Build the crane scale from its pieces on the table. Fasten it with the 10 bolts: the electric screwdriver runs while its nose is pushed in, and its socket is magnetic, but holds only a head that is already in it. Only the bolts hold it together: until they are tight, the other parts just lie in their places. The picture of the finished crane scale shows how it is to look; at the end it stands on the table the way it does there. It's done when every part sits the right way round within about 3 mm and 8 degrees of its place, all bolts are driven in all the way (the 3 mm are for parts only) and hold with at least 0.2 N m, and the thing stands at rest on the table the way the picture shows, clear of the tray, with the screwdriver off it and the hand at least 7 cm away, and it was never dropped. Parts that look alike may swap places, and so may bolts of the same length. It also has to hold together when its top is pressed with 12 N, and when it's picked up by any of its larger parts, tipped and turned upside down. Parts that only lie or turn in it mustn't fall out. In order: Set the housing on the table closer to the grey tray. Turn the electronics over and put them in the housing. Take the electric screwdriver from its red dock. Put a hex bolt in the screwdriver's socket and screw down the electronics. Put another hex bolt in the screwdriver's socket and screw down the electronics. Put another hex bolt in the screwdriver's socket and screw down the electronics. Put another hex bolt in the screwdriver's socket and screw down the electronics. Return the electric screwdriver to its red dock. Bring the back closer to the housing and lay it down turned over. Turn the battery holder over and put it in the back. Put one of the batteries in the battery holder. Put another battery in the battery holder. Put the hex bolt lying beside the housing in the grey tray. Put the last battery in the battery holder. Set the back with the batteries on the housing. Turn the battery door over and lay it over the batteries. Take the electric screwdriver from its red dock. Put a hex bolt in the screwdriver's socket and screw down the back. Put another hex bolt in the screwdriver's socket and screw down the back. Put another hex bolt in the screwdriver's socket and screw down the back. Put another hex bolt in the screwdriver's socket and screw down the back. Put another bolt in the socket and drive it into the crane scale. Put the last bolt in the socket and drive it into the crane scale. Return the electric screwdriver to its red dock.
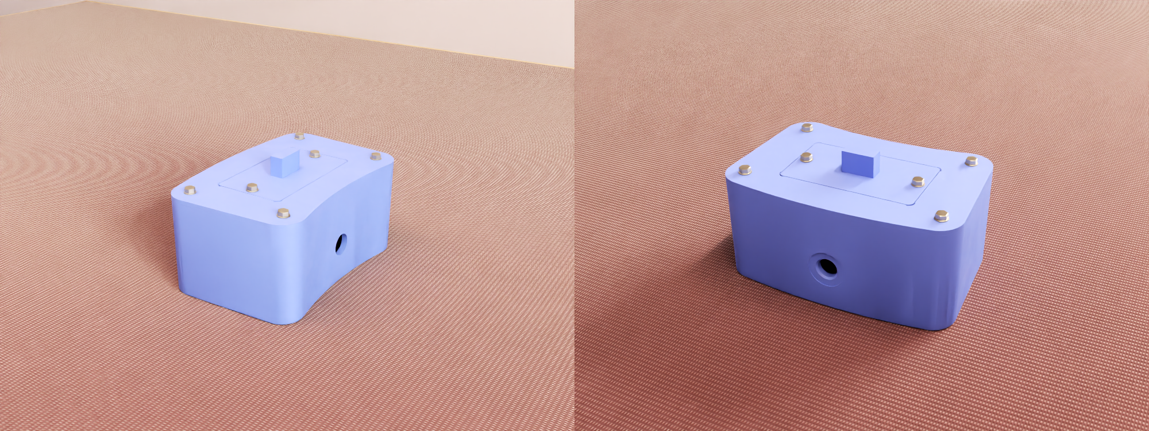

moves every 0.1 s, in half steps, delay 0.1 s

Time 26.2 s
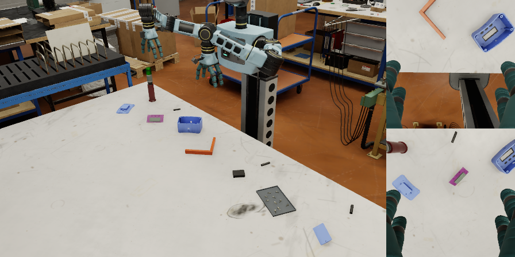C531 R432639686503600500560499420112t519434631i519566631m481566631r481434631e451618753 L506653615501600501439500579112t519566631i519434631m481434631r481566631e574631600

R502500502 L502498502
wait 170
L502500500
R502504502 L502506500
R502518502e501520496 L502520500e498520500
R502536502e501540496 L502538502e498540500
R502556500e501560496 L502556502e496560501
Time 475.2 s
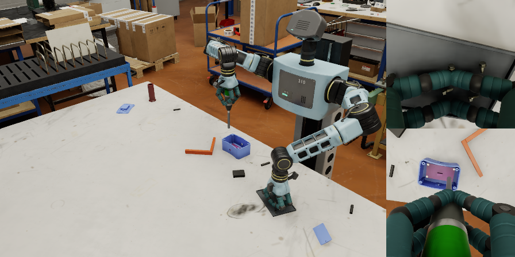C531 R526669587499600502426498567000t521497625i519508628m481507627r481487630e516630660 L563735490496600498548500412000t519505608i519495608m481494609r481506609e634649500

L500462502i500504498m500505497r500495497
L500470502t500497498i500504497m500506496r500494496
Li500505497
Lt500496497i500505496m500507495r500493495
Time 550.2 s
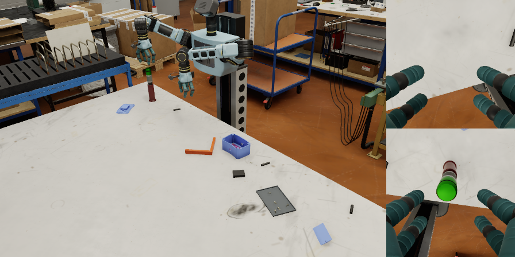C531 R416667739500600501427499568061t518462631i519539631m481538631r481462631e416629811 L476692663502600500471501596054t519535617i519465618m481465617r481535617e551633654

B544529500
B547530500
B543528500
B535523500
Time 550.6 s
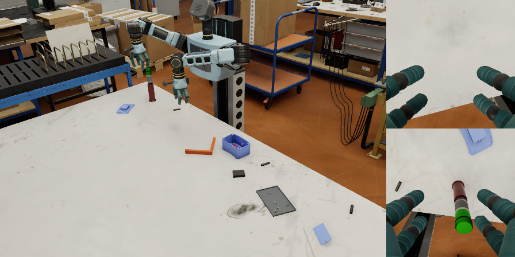C531 R409668718500600502427499568061t518462631i519539631m481538631r481462631e409629791 L468693642502600501471500596054t519535617i519465618m481465617r481535617e544633634

B522515500
B509506500
hold
hold
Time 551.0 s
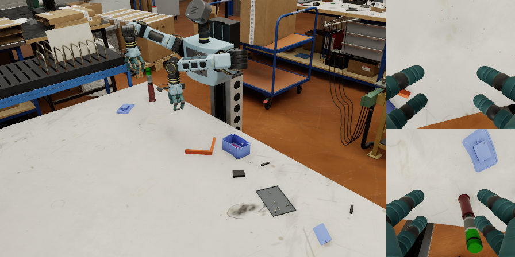C531 R405668706500600502427498568061t518462631i519539631m481538631r481462631e404629780 L464693630502600501471500596054t519535617i519465618m481465617r481535617e541632623

hold
hold
hold
hold
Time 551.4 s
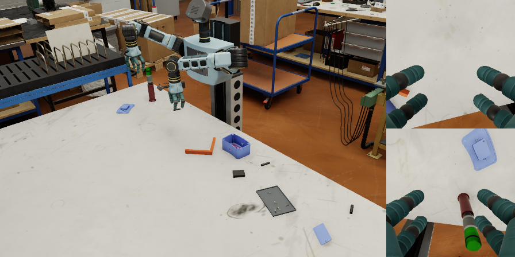C531 R405668707500600502427499568061t518462631i519539631m481538631r481462631e405629780 L464693631502600500471500596054t519535617i519465618m481465617r481535617e540633623

hold
hold
hold
hold
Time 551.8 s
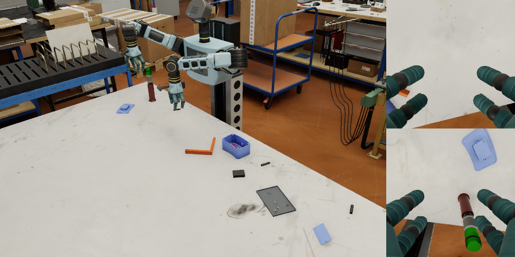C531 R405667707500600502427499568061t518462631i519539631m481538631r481462631e405629780 L464693631502600500471500596054t519535617i519465618m481465617r481535617e540633623

hold
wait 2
Rt500499500i500501500m500501500r500499500
R493508503498496502500t500487500i500513500m500513500r500487500
R483524505495492503500t500483500i500516500m500517500r500483500
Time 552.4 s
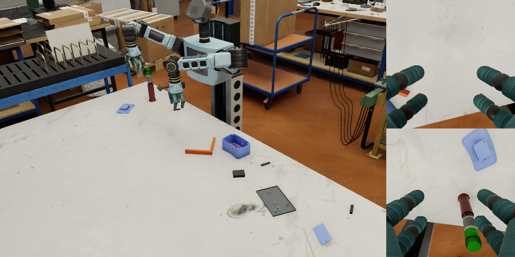C531 R405667707500600502427499568061t518462631i519539631m481538631r481462631e405629780 L464693631502600500471500596054t519535617i519465618m481465617r481535617e540633623

R466546508491484504500t500486500i500514500m500514500
R451566513486476508500
R437580512484470509500r500497500
R431588511482466511500
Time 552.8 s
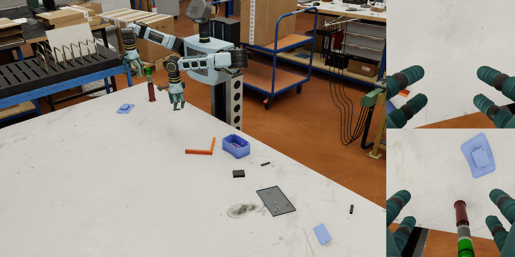C531 R401674708498600498422500563092t518446631i519554631m481554631r481446631e403633783 L464693631502600500471500596054t519535617i519465618m481465617r481535617e540633623

R429592509480464510500
R429592511480464510500
R429592511480464510500
R429588511480464510500e497544536
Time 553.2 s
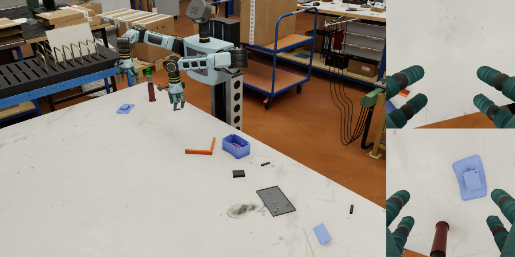C531 R389688709494599487411501546094t518445631i519555631m481554631r481445631e400641790 L464693631502600500471500596054t519535617i519465618m481465617r481535617e540633623

R435580508482468511500
R447568508484474509500
R464548507490482508500
hold
